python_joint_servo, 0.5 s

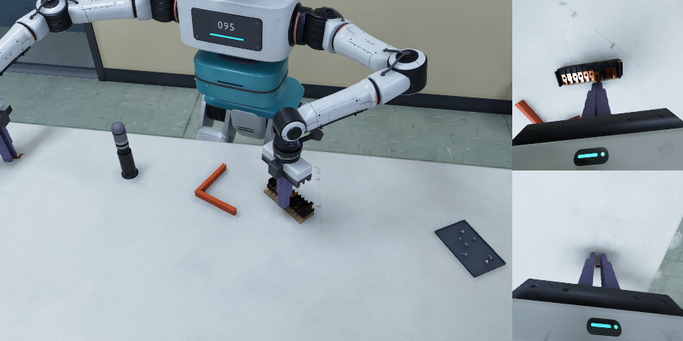R joints 92 61 -109 54 -79 77 -110, 506 -563 12, 0 0 -100, -98 -21 0, 14. L joints 102 55 -111 109 -88 77 -158, 435 263 39, 1 0 -100, 51 86 0, 0. Torso joints 268. Base. Camera 1229 467 961, -67 -24 -70, -33 94 0
right.servo_j([1.612, 1.060, -1.898, 0.941, -1.376, 1.349, -1.929])
right.gripper.move(0.014)
left.servo_j([1.774, 0.963, -1.939, 1.907, -1.527, 1.338, -2.761])
left.gripper.move(0.000)
torso.move(0.268)
base.move(0.000, 0.000, 0.000)

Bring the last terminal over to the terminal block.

right.servo_j([1.613, 1.061, -1.898, 0.941, -1.376, 1.349, -1.928])
left.servo_j([1.751, 0.962, -1.947, 1.910, -1.549, 1.316, -2.752])
